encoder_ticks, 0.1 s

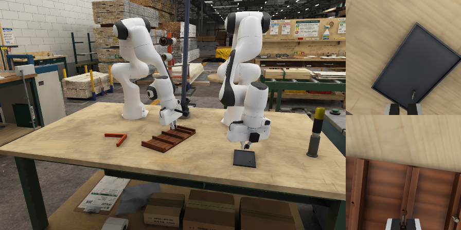R joints 25 22 23 146 -11 3 -21, 361 25 68, 5 23 -97, 97 -23 -1, 6. L joints -8 20 2 137 13 25 -164, 549 406 73, -1 -11 -99, -56 83 -9, 9. Camera 1548 340 538, -92 -25 -31, -25 97 -2
2329,2297,2305,3704,1926,2081,1804,6,1955,2271,2075,3612,2199,2329,179,9

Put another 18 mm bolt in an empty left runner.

2381,2307,2254,3700,1911,2081,1826,0,1984,2303,2025,3584,2091,2309,178,10
